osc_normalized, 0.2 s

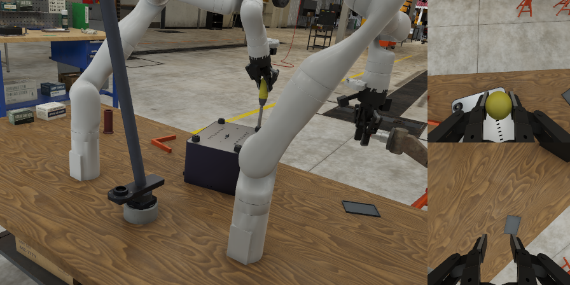R 422 -480 292, 0 0 -100, 79 62 0, 41. L 571 -65 343, 50 -2 -86, -5 -100 0, 34. Camera -730 -706 627, 79 51 -35, 57 -82 10

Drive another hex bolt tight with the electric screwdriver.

[0.000, 0.000, 0.000, 0.000, 0.000, 0.000, 0.05, 0.003, 0.000, -0.008, 0.000, 0.000, 0.000, 0.99]
